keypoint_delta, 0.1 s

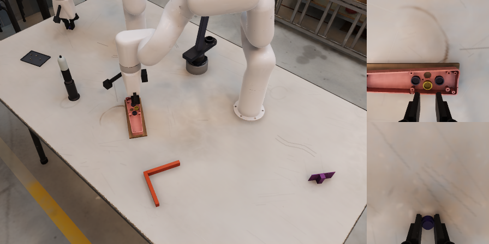R -579 976 1507, 0 100 0, -98 0 21, 18. L -182 921 926, 0 100 0, -20 0 98, 24. Camera 1001, 1 76 65, 100 -1 0

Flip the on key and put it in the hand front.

R501495499490499503509499499 L501496499497499506499499496
